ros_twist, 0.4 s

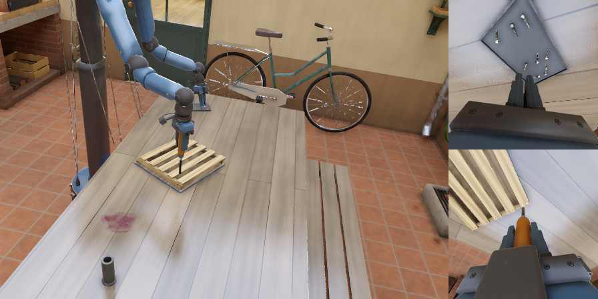R 538 -540 237, 0 0 -100, 72 -69 0, 30. L 467 283 44, 24 -11 -96, 44 90 0, 8. Base. Camera 837 -1807 1065, -8 84 -54, 98 16 12

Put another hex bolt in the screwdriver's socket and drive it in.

right_twist: {linear: {x: 0.000, y: 0.000, z: 0.000}, angular: {x: 0.00, y: 0.00, z: 0.00}}
right_gripper: {position: 0.001}
left_twist: {linear: {x: -0.001, y: 0.001, z: -0.020}, angular: {x: 0.00, y: 0.00, z: -0.10}}
left_gripper: {position: 0.009}
cmd_vel: {linear: {x: 0.000, y: 0.000}, angular: {z: 0.000}}
